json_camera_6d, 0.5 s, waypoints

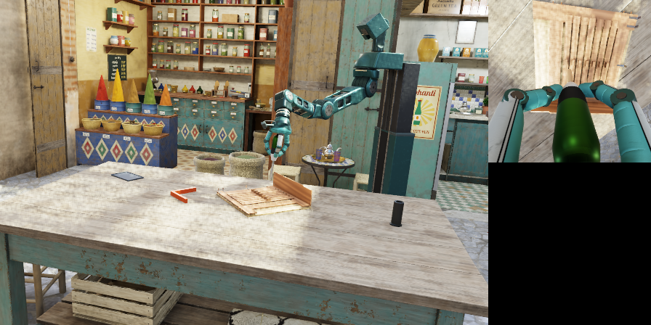R 134 -39 1794, -18 95 24, -5 -25 97, 23, tips 0 -18 151, 18 11 151, -17 10 151. Base. Camera 605, 5 -97 -23
{"arm": {"position": [0.134, -0.039, 1.794], "rotation": [-0.982, -0.163, -0.095, -0.051, -0.252, 0.966], "gripper": 0.023, "thumb": [0.000, -0.018, 0.151], "index": [0.018, 0.011, 0.151], "middle": [-0.017, 0.010, 0.151]}, "base": [0.000, 0.000, 0.000]}

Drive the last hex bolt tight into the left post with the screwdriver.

{"arm": {"position": [0.211, 0.001, 1.846], "rotation": [-0.995, -0.084, -0.057, -0.034, -0.253, 0.967], "gripper": 0.009, "thumb": [0.002, 0.004, 0.139], "index": [-0.019, -0.003, 0.125], "middle": [0.019, 0.000, 0.128]}, "base": [0.000, 0.000, 0.000]}
